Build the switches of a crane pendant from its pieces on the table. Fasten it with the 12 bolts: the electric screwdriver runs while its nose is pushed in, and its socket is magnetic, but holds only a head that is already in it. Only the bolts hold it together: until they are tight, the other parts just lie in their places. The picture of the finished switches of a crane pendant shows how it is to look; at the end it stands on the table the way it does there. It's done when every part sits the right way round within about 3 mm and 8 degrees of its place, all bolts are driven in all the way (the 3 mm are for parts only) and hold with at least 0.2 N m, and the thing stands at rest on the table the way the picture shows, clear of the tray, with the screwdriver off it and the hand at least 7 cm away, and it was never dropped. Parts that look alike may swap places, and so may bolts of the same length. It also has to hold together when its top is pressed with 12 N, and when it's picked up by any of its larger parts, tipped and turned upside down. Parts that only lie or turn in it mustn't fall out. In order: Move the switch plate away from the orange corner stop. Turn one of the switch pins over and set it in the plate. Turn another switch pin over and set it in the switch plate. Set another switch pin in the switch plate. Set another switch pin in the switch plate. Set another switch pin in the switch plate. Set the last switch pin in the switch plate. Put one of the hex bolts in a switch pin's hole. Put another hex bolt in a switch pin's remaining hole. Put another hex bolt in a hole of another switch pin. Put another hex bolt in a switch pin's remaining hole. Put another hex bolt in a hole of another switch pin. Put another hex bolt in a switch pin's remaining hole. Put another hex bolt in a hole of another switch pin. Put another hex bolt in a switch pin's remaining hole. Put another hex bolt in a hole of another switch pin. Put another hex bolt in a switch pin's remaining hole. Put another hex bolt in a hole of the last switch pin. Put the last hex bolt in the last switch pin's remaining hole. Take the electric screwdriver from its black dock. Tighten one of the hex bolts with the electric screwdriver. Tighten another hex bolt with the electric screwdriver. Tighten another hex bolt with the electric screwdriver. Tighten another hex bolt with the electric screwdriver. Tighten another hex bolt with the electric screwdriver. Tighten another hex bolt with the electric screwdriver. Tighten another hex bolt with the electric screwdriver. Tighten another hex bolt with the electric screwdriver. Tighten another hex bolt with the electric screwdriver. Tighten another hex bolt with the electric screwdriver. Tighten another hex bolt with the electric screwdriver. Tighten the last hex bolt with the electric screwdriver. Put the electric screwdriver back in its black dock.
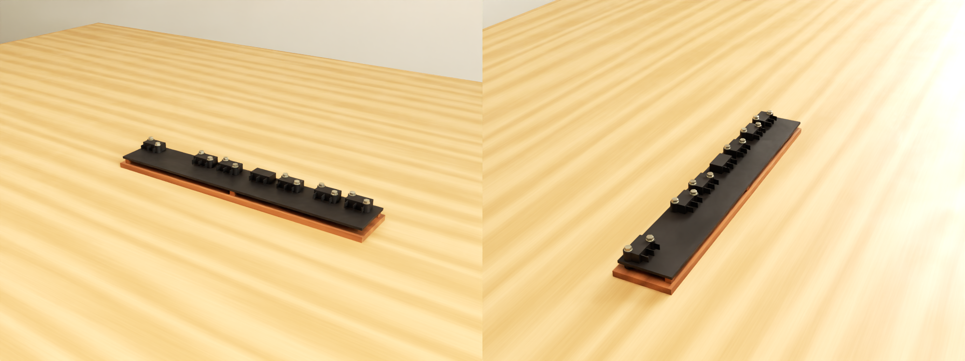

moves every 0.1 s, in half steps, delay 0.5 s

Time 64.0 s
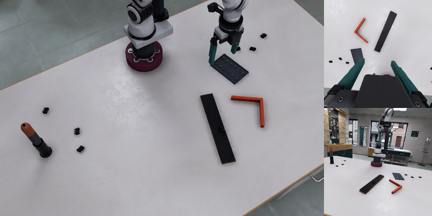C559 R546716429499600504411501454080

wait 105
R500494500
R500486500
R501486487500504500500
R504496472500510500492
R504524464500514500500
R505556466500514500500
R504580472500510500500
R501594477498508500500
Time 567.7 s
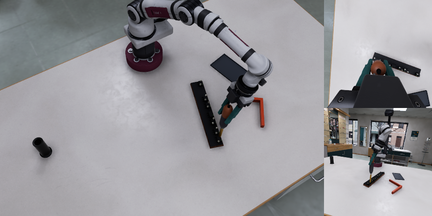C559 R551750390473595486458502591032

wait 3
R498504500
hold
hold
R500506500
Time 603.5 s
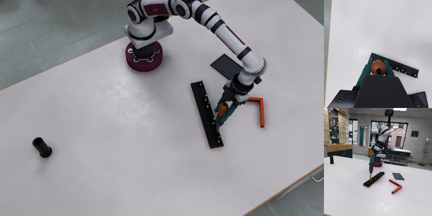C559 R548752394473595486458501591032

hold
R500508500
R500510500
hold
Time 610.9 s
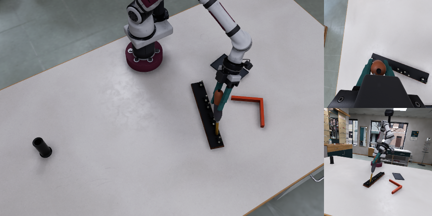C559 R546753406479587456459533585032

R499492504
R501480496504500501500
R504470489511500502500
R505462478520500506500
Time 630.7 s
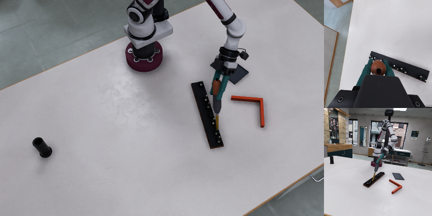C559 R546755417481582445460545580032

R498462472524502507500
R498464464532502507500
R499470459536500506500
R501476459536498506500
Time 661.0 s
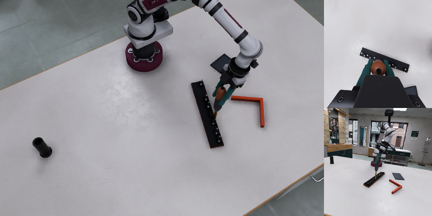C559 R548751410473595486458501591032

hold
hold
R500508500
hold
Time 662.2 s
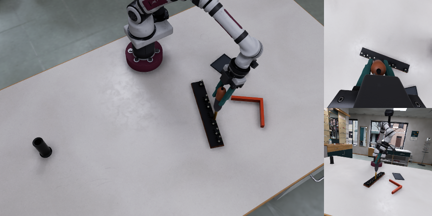C559 R548752410473595486458501591032

hold
hold
hold
hold
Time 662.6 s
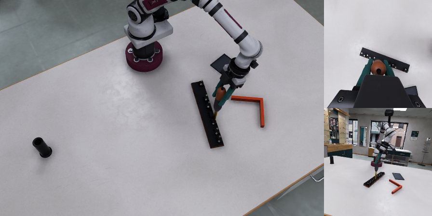C559 R548752410473595486458501591032

hold
hold
hold
hold
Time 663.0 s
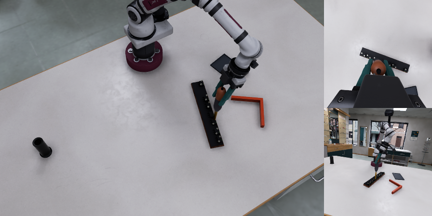C559 R548752410473595486458501591032

hold
hold
hold
hold
hold
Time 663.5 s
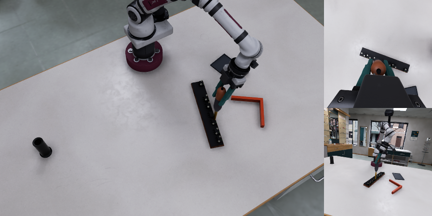C559 R548752410473595486458501591032

hold
hold
hold
hold
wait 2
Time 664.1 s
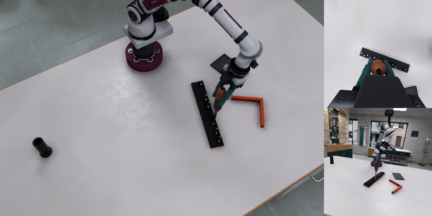C559 R548752410473595486458501591032

hold
hold
hold
hold
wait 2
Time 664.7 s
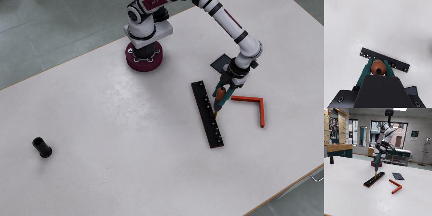C559 R548752410473595486458501591032

hold
hold
hold
hold
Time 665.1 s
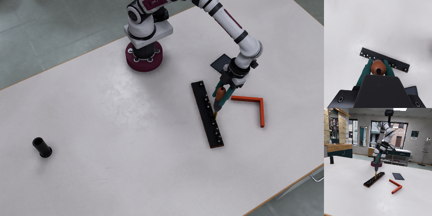C559 R548752410473595486458501591032

hold
hold
hold
hold
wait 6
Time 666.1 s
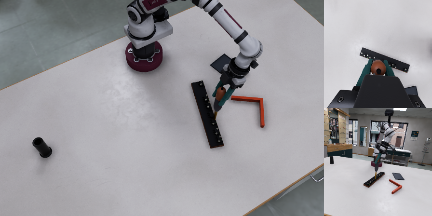C559 R548752410473595486458501591032

hold
hold
hold
hold
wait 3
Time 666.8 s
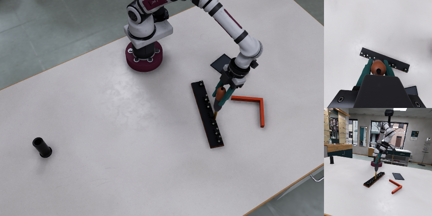C559 R548752410473595486458501591032

hold
hold
hold
hold
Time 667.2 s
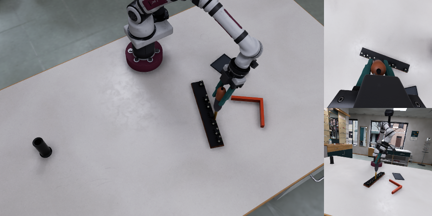C559 R548752410473595486458501591032

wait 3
R498504502498500500500
R497500507496500499500
R497498515491500496500
R495498524485500495500
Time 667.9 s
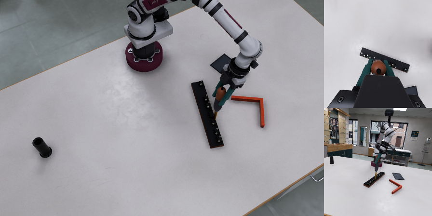C559 R548752410473595486458501591032

R495500532483500496500
R494504536481500496500
R492506537479500496500
R492508537481502496500
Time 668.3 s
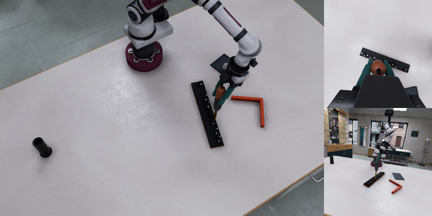C559 R548751412474595482458506591032

R492510537483502496500
R492510537483502498500
R494510536485500497500
R495510534487500497500
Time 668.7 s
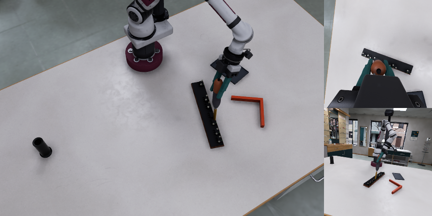C559 R546752418478591465458524588032

R496510528487502497500
R496506519489502498500
R498498511
R498486502
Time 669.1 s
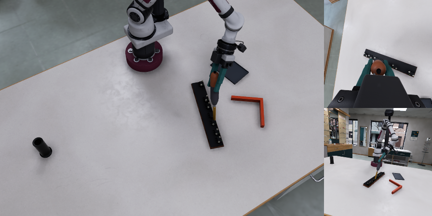C559 R545754425481584449460541582032

R500474498506500501500
R499464494515500503500
R495462489524500507500
R497464484530500508500
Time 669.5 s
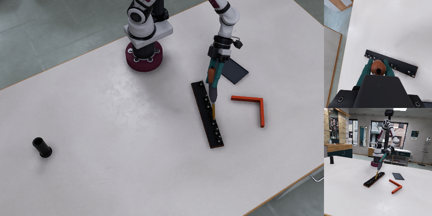C559 R544756429482580442461548578032

R498470482537500508500
R498474480537500508500
R498480480532500507500
R497488484528500506500
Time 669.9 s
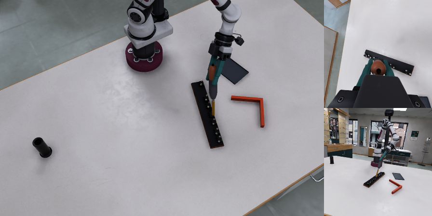C559 R544749428480585452460537584032

R498494490519500504500
R499498494509498502500
hold
R500498500500500500500
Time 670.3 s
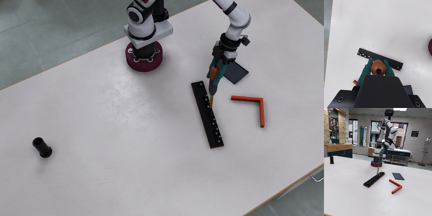C559 R543743425475594477459511590032

R500498500
hold
hold
hold
